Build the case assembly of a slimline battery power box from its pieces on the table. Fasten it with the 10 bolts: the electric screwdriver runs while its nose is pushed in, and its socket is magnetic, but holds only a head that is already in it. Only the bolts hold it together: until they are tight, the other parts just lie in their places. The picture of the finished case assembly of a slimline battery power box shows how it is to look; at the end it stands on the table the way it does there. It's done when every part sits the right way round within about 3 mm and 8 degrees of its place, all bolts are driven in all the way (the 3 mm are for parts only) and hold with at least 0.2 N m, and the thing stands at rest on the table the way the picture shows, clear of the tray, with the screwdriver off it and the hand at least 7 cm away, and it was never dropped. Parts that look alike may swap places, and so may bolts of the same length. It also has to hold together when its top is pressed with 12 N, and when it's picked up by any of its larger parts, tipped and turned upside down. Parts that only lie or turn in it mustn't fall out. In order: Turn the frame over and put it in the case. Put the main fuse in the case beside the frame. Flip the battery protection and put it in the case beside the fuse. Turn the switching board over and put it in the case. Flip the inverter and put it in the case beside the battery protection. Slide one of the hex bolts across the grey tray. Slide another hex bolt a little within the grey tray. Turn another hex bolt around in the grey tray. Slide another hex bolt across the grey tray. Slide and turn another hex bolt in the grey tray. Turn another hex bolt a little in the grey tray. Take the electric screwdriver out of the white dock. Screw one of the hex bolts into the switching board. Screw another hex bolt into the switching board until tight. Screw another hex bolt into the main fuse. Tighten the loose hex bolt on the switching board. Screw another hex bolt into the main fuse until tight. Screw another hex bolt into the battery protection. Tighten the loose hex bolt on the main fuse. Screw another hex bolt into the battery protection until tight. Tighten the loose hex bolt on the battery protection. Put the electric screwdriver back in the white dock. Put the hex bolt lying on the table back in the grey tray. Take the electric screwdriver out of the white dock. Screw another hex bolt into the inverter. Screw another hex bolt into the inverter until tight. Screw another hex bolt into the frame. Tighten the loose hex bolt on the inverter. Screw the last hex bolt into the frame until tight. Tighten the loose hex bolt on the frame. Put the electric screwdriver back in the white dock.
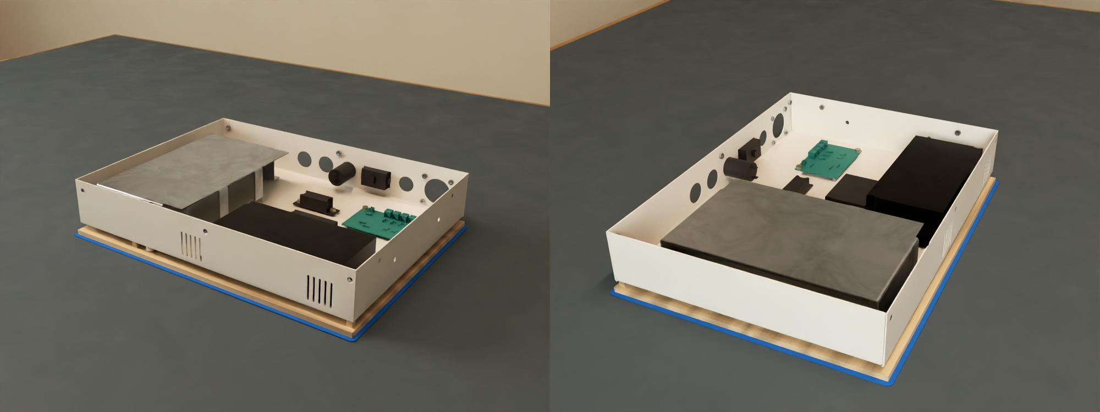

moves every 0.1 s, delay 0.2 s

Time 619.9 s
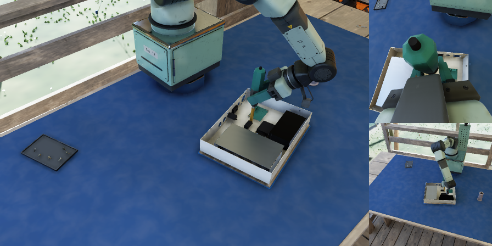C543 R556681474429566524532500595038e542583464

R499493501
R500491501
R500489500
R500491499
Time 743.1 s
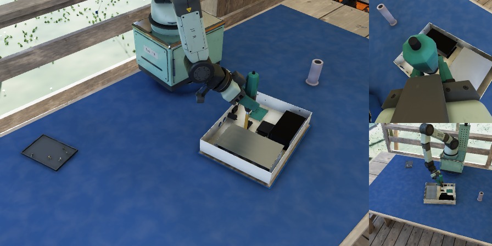C543 R557679465573567515520500402038e497560463

hold
hold
hold
hold
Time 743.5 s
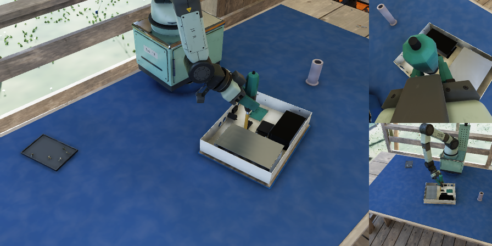C543 R557679465573567515520500402038e497560463

hold
hold
hold
hold
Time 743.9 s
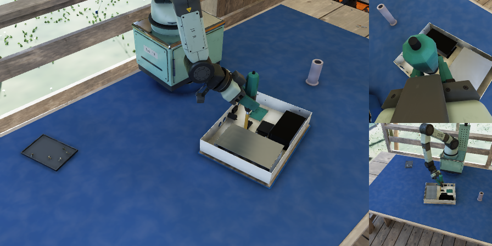C543 R557679465573567515520500402038e497560463

hold
hold
hold
hold
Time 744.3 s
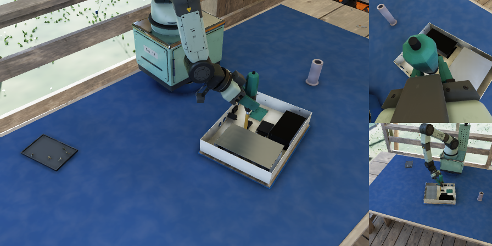C543 R557679465573567515520500402038e497560463

hold
hold
hold
hold
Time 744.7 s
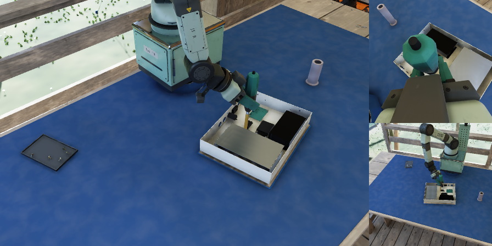C543 R557679465573567515520500402038e497560463

R500501500
R499503500
R500503500
R500504500
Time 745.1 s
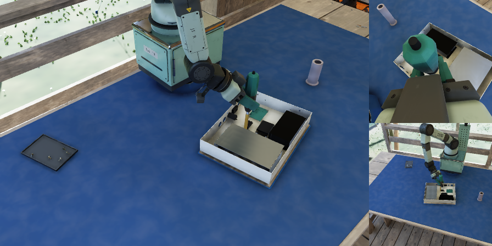C543 R557679465573567515520500402038e497561463

hold
hold
R500502500
R500503500
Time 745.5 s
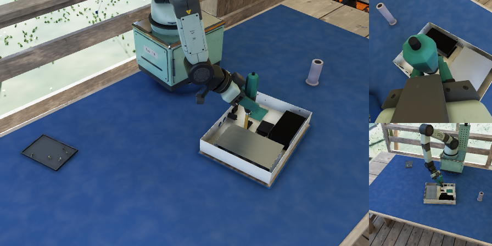C543 R557680465573566515520500402038e497561462

hold
hold
hold
hold
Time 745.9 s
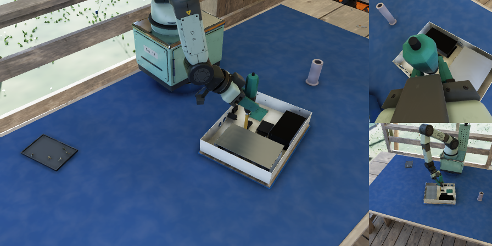C543 R557680465573566515520500402038e497562462

hold
hold
R500502500
R500503500
